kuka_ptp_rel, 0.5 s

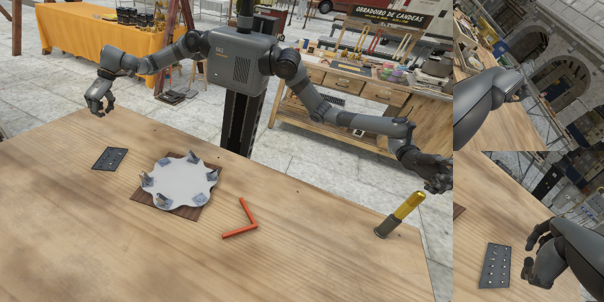R joints 12 57 -7 121 44 -80 33, 560 -329 207, 0 1 -100, 100 0 0, 2, tips 17 33 108, 25 60 109, 6 44 75, -13 40 67. L joints -22 39 61 92 112 -42 27, 387 723 316, 90 -44 5, -43 -90 -8, 0, tips 67 -95 79, 27 -81 105, 6 -85 111, -16 -79 106. Torso joints 637. Camera 1036 404 690, -72 -30 -63, -46 88 11

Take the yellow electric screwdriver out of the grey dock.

L: PTP_REL {A1 4.54, A2 -0.49, A3 2.56, A4 -8.05, A5 2.57, A6 -4.73, A7 -6.31}
